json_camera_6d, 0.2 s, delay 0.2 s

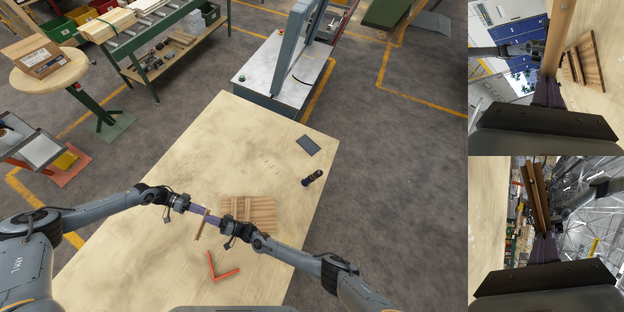R -124 287 723, -93 -37 -6, 6 3 -100, 5. L -145 254 719, 93 37 8, -7 -3 100, 6. Base. Head 0 64. Camera 931, 0 -44 -90
{"right": {"position": [-0.124, 0.287, 0.723], "rotation": [-0.371, 0.929, 0.006, 0.056, 0.028, -0.998], "gripper": 0.005}, "left": {"position": [-0.145, 0.254, 0.719], "rotation": [-0.372, 0.928, 0.005, -0.070, -0.033, 0.997], "gripper": 0.006}, "base": [0.000, 0.000, 0.000], "head": [0.002, 1.118]}

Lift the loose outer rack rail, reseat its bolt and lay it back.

{"right": {"position": [-0.123, 0.288, 0.724], "rotation": [-0.368, 0.930, 0.004, 0.055, 0.026, -0.998], "gripper": 0.000}, "left": {"position": [-0.152, 0.250, 0.719], "rotation": [-0.373, 0.928, 0.006, -0.070, -0.034, 0.997], "gripper": 0.000}, "base": [0.000, 0.000, 0.000], "head": [0.004, 1.118]}
